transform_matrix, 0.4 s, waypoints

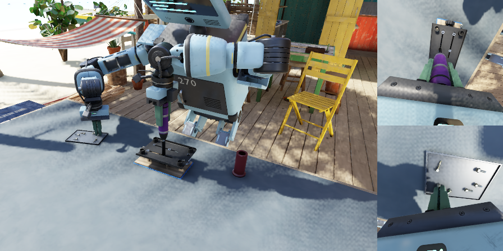R 456 -300 16, -3 -4 -100, 66 -75 0, 3. L 498 68 196, 0 0 -100, -100 0 0, 33. Base. Camera 1107 476 566, -78 -40 -47, -47 88 4
right matrix: 0.748 0.663 -0.034 0.456 0.662 -0.749 -0.036 -0.300 -0.049 0.005 -0.999 0.016; gripper: 0.003
left matrix: -0.002 -1.000 -0.001 0.498 -1.000 0.002 -0.002 0.068 0.002 0.001 -1.000 0.196; gripper: 0.033
base: 0.000 0.000 0.000

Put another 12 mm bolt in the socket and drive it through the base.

right matrix: 0.748 0.662 -0.034 0.457 0.661 -0.749 -0.036 -0.300 -0.049 0.005 -0.999 0.016; gripper: 0.000
left matrix: -0.002 -1.000 0.001 0.499 -1.000 0.002 -0.007 0.069 0.007 -0.001 -1.000 0.190; gripper: 0.000
